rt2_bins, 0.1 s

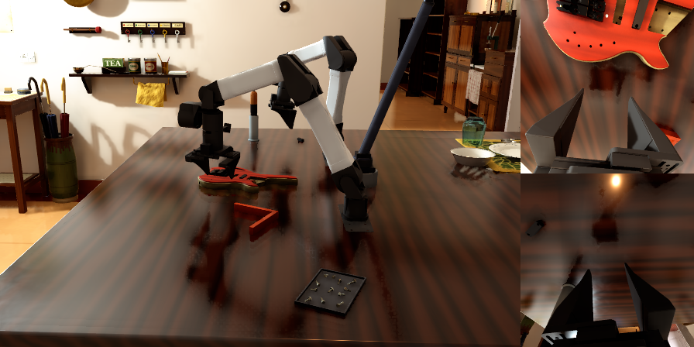R 220 -456 858, 14 3 -99, -14 99 1, 56. L 435 138 828, 2 -7 -100, -94 34 -4, 75. Camera 263 1599 1262, 4 -96 -28, -100 -4 1

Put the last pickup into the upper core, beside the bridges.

0 123 112 124 129 126 139 64 123 146 128 128 127 129 0
